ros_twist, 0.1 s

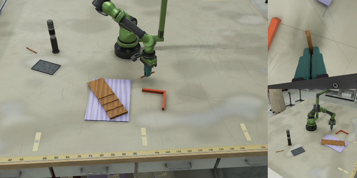R 290 97 52, 0 0 -100, -87 -49 0, 7. Camera 1506 -97 1079, -73 7 -68, 8 100 2

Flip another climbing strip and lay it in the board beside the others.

twist: {linear: {x: 0.072, y: -0.207, z: 0.043}, angular: {x: 0.01, y: 0.00, z: -0.06}}
gripper: {position: 0.000}
